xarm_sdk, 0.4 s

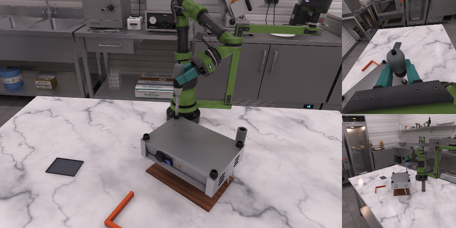R 232 -23 326, 23 -83 -52, -96 -26 -1, 36. Camera 1017 -8 666, -85 -4 -53, -6 100 2
arm.set_servo_cartesian([232.0, -23.4, 325.6, -178.9, -59.0, -75.6])
arm.set_gripper_position(325)

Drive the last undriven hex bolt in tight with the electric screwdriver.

arm.set_servo_cartesian([231.5, -23.5, 322.5, -179.7, -58.5, -75.1])
arm.set_gripper_position(1)
